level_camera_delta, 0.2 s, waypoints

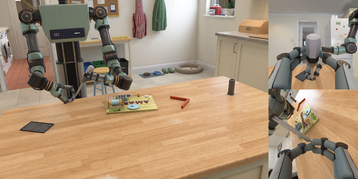R -366 505 1296, 78 57 27, -20 63 -75, 0, tips 0 -5 129, 12 4 130, -12 3 130. L -277 376 1328, -88 -36 -30, -34 5 94, 27, tips 0 22 144, 12 -23 146, -12 -23 146. Base. Camera 617, -1 34 94, 100 4 0

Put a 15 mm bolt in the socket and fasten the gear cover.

R499502500t500500499i500501499m500502499 L502497500500500500485t500469485i500526490m500526490 B500500500
